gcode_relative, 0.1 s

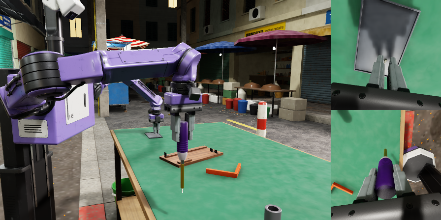R 563 -259 1023, -2 4 -100, -85 -53 0, 31. L 331 715 792, 1 0 -100, 88 47 0, 12. Base. Camera 603 -950 1203, -12 98 -15, 99 12 0

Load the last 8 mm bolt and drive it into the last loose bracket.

T1 G91 G1 X0.0 Y0.0 Z0.0 A0.0 B0.0 C0.0 S21.6
T2 G91 G1 X2.4 Y-3.8 Z1.3 A0.0 B0.0 C0.0 S9.1
